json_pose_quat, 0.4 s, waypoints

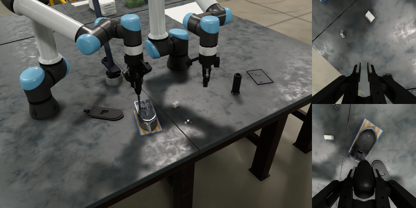R 371 -10 206, 0 -1 -100, 25 -97 1, 35. L 501 280 172, 0 0 -100, -82 58 0, 16. Camera 1306 -400 865, -70 36 -62, 49 87 -5
{"right": {"position": [0.371, -0.010, 0.206], "rotation": [0.005, 0.992, 0.129, -0.001], "gripper": 0.035}, "left": {"position": [0.501, 0.280, 0.172], "rotation": [0.001, 0.461, -0.888, 0.001], "gripper": 0.016}}

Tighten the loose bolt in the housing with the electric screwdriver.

{"right": {"position": [0.370, -0.010, 0.207], "rotation": [0.007, 0.992, 0.128, -0.002], "gripper": 0.000}}
